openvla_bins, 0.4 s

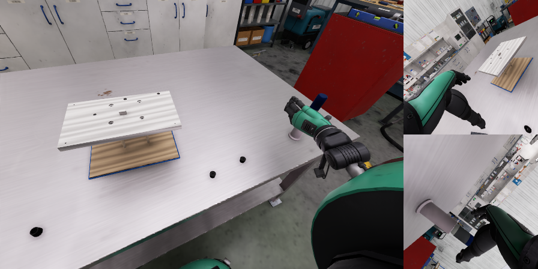R 359 -75 584, 56 -50 66, -83 -37 43, 96, tips 15 -12 123, 21 106 124, 4 106 126, -13 107 122, -28 104 102. L -426 39 245, -1 38 93, -17 91 -38, 96, tips 15 12 123, 21 -106 124, 4 -106 125, -13 -107 122, -28 -104 102. Base. Head -26 39. Camera 492, 7 -67 -74

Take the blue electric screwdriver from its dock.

141 123 136 128 128 128 255 128 128 128 128 128 128 128 128 128 128 128 128 128 128 128 128 128 128 128 128 128 255 128 128 128 128 128 128 128 128 128 128 128 128 128 128 128 128 128 128 128 128
